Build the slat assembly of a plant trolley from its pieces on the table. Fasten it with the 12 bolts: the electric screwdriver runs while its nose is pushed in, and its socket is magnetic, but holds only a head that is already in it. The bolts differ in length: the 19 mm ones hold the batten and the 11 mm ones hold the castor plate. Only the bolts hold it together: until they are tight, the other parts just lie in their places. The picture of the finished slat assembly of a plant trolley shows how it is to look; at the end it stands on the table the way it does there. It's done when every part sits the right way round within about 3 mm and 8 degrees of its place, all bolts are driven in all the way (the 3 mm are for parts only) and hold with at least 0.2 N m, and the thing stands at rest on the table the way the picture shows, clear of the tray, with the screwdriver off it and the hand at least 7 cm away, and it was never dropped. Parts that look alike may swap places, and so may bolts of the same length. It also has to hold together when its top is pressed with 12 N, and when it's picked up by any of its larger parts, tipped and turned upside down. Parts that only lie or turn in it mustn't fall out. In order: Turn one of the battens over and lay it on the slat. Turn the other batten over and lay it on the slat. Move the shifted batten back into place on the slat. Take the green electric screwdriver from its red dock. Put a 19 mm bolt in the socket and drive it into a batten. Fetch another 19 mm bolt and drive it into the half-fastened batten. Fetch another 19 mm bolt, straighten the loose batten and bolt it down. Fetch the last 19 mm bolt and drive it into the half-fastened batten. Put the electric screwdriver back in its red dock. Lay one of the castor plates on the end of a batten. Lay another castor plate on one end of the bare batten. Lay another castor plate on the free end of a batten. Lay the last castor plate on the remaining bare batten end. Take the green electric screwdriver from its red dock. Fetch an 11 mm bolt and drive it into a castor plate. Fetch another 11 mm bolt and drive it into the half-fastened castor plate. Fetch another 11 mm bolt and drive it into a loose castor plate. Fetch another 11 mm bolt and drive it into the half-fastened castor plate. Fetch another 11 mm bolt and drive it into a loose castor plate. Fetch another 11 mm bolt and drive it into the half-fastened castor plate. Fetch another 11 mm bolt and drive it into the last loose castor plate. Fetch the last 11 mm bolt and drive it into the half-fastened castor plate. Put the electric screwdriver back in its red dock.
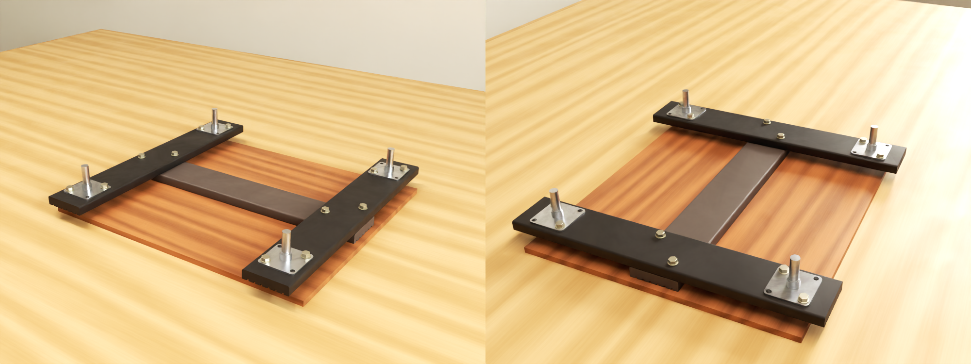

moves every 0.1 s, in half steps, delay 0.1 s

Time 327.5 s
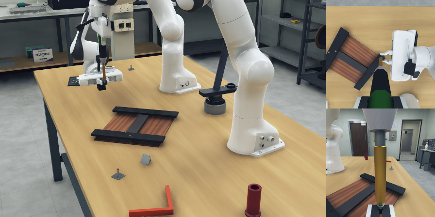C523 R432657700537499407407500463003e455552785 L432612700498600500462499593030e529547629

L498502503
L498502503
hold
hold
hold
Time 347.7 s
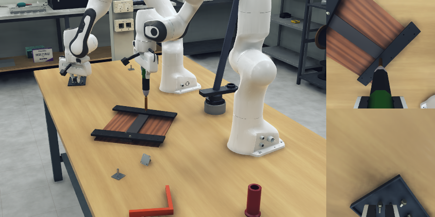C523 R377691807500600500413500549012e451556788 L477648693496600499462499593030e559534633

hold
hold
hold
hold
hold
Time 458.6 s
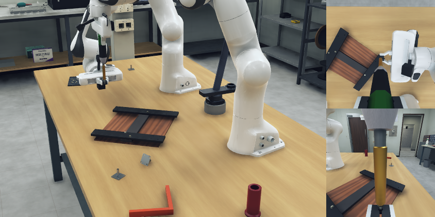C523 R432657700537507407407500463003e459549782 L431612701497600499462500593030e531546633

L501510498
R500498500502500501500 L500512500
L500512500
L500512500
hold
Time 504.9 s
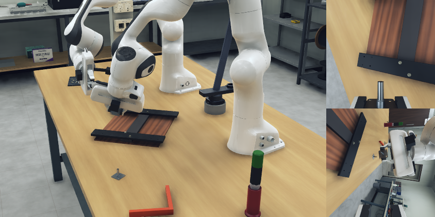C523 R423648673536529411511404474026e462548776 L448662633478589539597525496037e543539628

R500500500 L442476579536468486500
L443476577538470485500
L447478568534474487500
L457482558528480488500
L469488541521486491500
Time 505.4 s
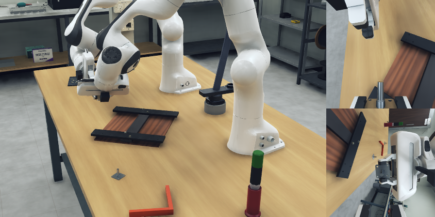C523 R423648672536529411511404474026e462548776 L433655654475576560595508530037e536543632

L480494525513492495500
L490498510506496499500e496504509
hold
L500500500
hold
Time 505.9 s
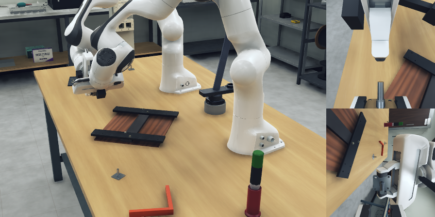C523 R423648672536529411511404474026e462548776 L428653660474570566593500537037e533545634

hold
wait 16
R502502497
R505502489
R509504480498502499500
R511506471
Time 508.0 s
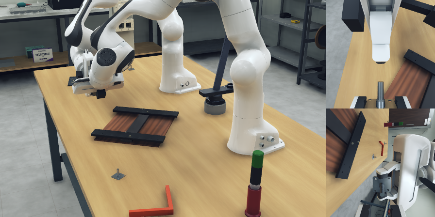C523 R424649670536528411511404474026e462548775 L428653660474571566593500537037e533545634

R512508472
R510504478
R506504485
R504504483
R506504485
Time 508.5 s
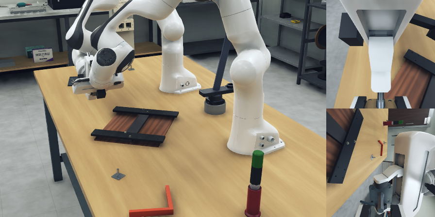C523 R426650664535528411510404474026e460550773 L428653660474571566593500537037e533545634

R506504487
R504504491
R502502494
hold
hold
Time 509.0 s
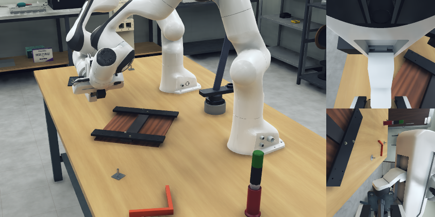C523 R427651661535528411510404474026e458551771 L428653660474571566593500537037e533545634

R500500500500500500474
hold
hold
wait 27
L500500500500498500517
hold
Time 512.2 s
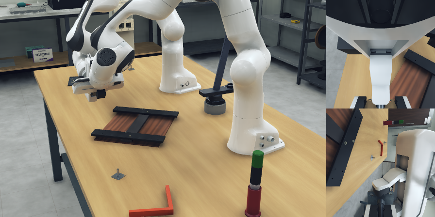C523 R427651661535528411510404474007e458551771 L428653660474571566593500537037e533545634

hold
hold
hold
R498498506 L502496497
R494496515 L505488489
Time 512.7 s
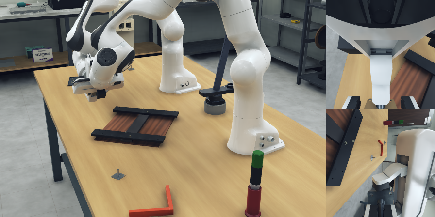C523 R428651662535528411510404474007e458551771 L428653660473571566593500538054e533545634

R499496526503498502500 L511472474
R513500534509496509500 L516460460
R542508534517490517500 L520466441497494493500
R576520531529484525500 L525490422493484483500
R596526526534480531500 L528514412487472476500
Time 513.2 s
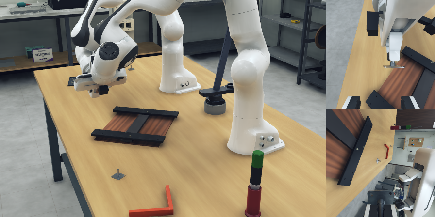C523 R433652669536539415520408466007e465546772 L432646649473572563591497541054e539541630

R599528526536478532500 L527530409484466474500
R600530528536476532500 L527540406484464474500
R600528528535474534500 L528542405484462474500
R600528528534474536500 L528542405484460474500
R600528528534472536500 L528540405484460474472
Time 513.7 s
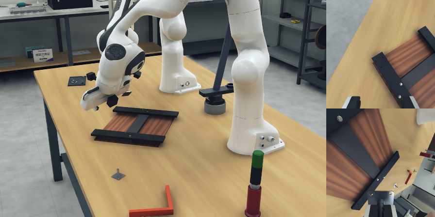C523 R459659677534573441554434449007e487537768 L440655624475586544570485570054e541539626

R600528528534470536500 L528540405483460476500e484508506
R596528526532468537500 L528540405483460476500
R592528525529468535500 L526538411484460477500
R588524525527468531500 L524536417488462479500
R580520525525470527500 L522534423487466481500
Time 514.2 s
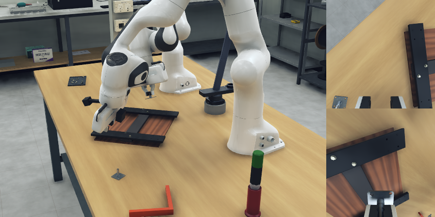C523 R485666684518595474584472454007e502535767 L447666599483596523535484592026e537542626

R574522520523470523500 L523532426487466484500
R568524518523472519500 L522530430487466484500
R555530516521478515500 L524534424485464482500e461528517
R539540510515484510500e458514463 L526538418484462481500
R523542506508490503500 L522544427486466485500
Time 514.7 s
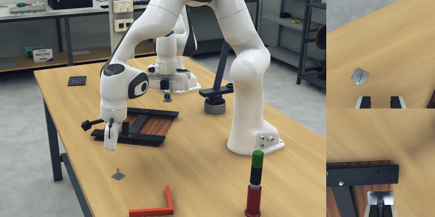C523 R502673689501600497596499473007e504535765 L453675578494600507500493600026e528548628

R509534501 L516548450490476490500
R501520498500498500500 L508544474493488495500
L504534491
R500500500500500500500 L500518497
hold
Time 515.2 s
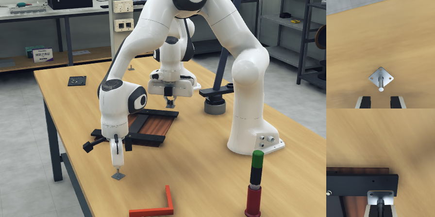C523 R504679690500600499597500476007e497538758 L456685568500600501484499599026e518557629

hold
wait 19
R500502500
R501508498
R501518498500502500500
R500528500
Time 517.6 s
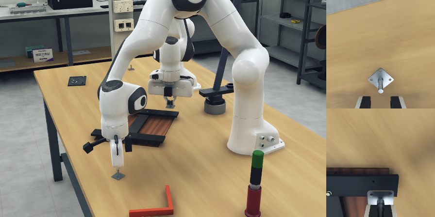C523 R504680690500600500597500476007e496538757 L456686568500600500484500599026e518557629

R499532502497502500500e489518468
R498526503
R500514503
hold
hold
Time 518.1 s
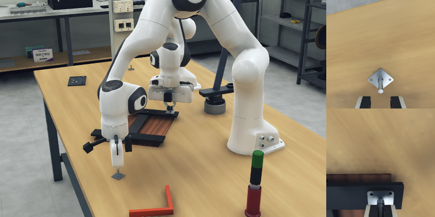C523 R504686690500600499597500474007e493542751 L456686568500600500484500599026e518557629

R500500500
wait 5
R499502502
hold
R500502500
R501502498
hold
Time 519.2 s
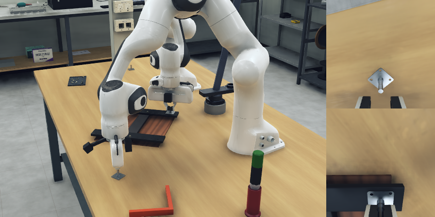C523 R504687690500600499597500475007e493542750 L456686568500600500484500599026e518557629

R500502500
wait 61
L500502500
L502508501
L503516502
L503520502
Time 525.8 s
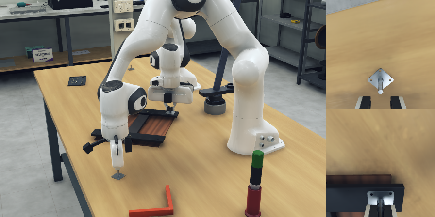C523 R504687690500600499597500475007e493542750 L456686568500600500484500599026e517557629

L502520501
L501518498
L500518500500498500500
L500518500
L500516500
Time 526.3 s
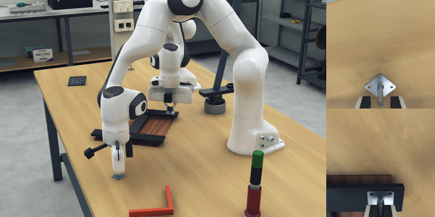C523 R504687690500600499597500475007e493542750 L457691569500600500483500599026e515560628

hold
L500504500
L500502500500500500474
hold
hold
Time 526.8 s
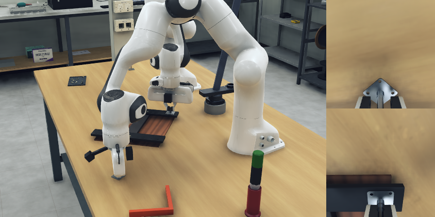C523 R504687690500600499597500475007e493542750 L457694569500600500483500599024e513562628

hold
hold
hold
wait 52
R500502500500500500519
hold
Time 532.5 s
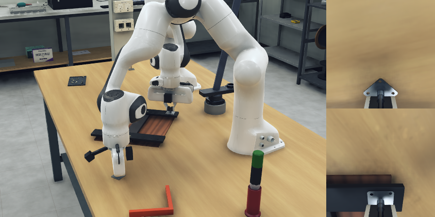C523 R504687690500600499597500475007e493542750 L457694569500600500483500599007e513562628

hold
hold
R500498500 L500498500
R500488500 L500488500e506496509
R499478502 L500474500
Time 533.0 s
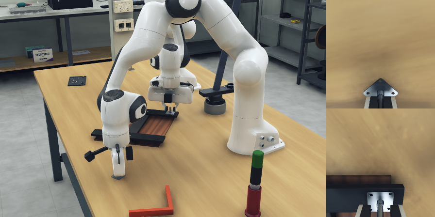C523 R504687690500600499597500475026e493543750 L457694569500600500483500599007e513562628

R492462501 L500452500
R479456505 L502432501500502500500
R448470512 L501420506500508500500
R416490519502500501500 L505422513500516500500
R399498522 L515446528500536497500
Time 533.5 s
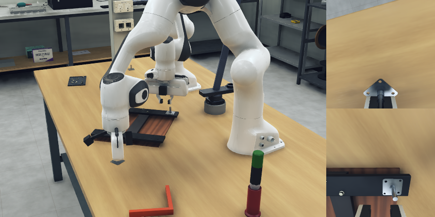C523 R496679692500600499597500475026e497537760 L457677569499600500487500599007e522553630

R397500525 L522472542500556497500e547466499
R396500530 L525490552500566500500
R399500532 L527498553500566500500
R402498539 L528500554500566500500
R403500544 L527500556501568498500
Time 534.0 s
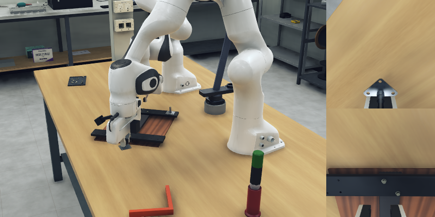C523 R468679700500600499597500475026e490537764 L464672581500600500541500591007e535543628

R407498549 L527498553501566498500
R411498555 L528500551501566498500
R414498560 L528500551502566501500
R417500566502500501500 L528500551502566501500
R421500571 L528500551500566500500
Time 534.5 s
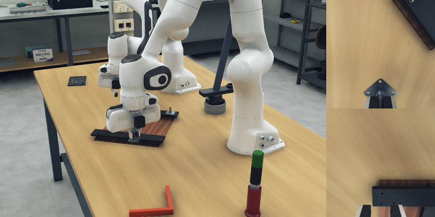C523 R444679715499600499597500475026e485537769 L471672596499600500588501548007e545538624

R424500576 L526500550501566498500
R431500581 L525500552501566498500
R436500585 L526500550500566500500
R441498588 L528500551500566500500
R447498590 L528500551501566498500
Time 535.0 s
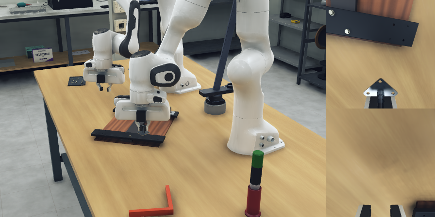C523 R425679736499600500597501476026e480538776 L478672610500600500599500485007e553535620

R451498590 L527500553501566498500
R456500594 L528500551500566500500
R462500600 L528500551500566500500
R468500602 L528504551501564498500
R474498604 L522518542501552498500
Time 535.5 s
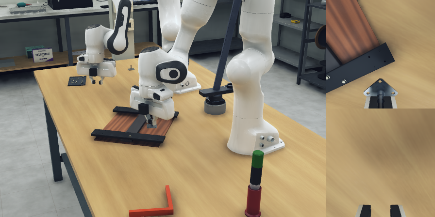C523 R413679762499600500597501476026e478538783 L486672624500600500570500429007e559533619

R481498604 L514532529500534500500
R485498605 L508536513500518500500
R490498605 L504528505
R497500605 L501516498e484506526
R505500604
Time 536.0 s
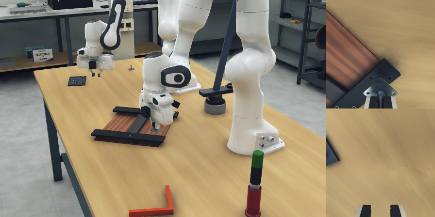C523 R408678791499600500597501476026e478538791 L489679629500600500552500414007e553535626

R513500604 L500500500
R516500606
R520500604501500498500
R526500602
R533500599
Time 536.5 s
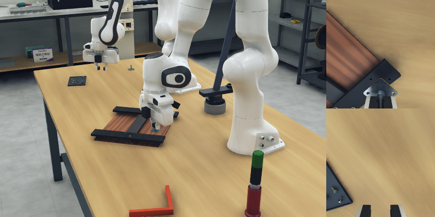C523 R412678819500600500597500476026e479538799 L489679629500600500552500415007e552535627

R539500598
R544500594
R548500592
R555500589
R560500586
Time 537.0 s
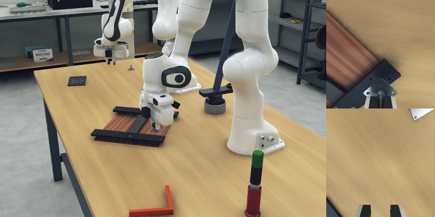C523 R424678845500600500597500476026e482538806 L489679629500600500552500415007e552535627

R564498584
R566498580
R569500580
R566506576
R550520557
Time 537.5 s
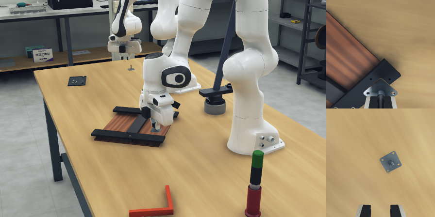C523 R442678868500600500597500476026e487539812 L489679629500600500552500415007e552535627

R531532536
R515534518
R505526506
R500514500
hold
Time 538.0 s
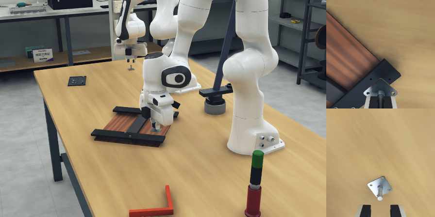C523 R448685875500600500597500476026e485542820 L489679629500600500552500415007e552535627

hold
hold
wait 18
L498502499
L496508499
L496518499500502500500
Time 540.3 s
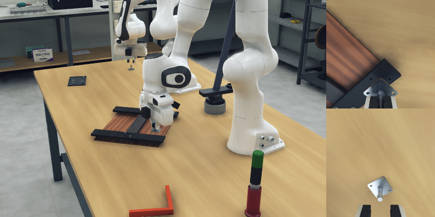C523 R448686875500600500597500476026e484543821 L488680629500600500552500415007e552536628

L497526498
L498530499e463516521
L502528501
L504520501498500499500
hold
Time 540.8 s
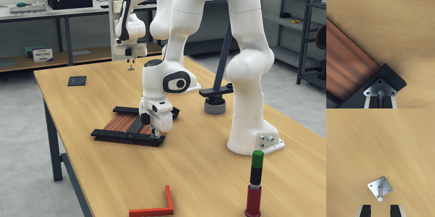C523 R448686875500600501597500476026e484543821 L488686629500600500551500414007e544539633

hold
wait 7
L500502500
L500504500
L500504500
hold
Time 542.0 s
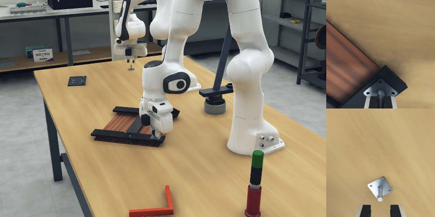C523 R448686875500600500597500476026e484543821 L488687629500600500551499414007e543540634

L500502500
hold
L500504500
hold
hold
L500504500500500500500
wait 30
L500504500500500500519
hold
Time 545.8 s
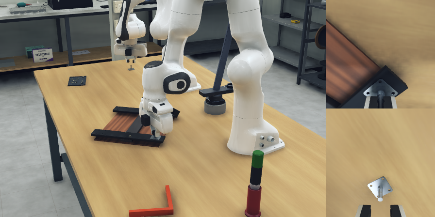C523 R448686875500600500597500476026e484543821 L488687629500600500551500414007e542540634

hold
hold
hold
hold
L500498500
L500490500
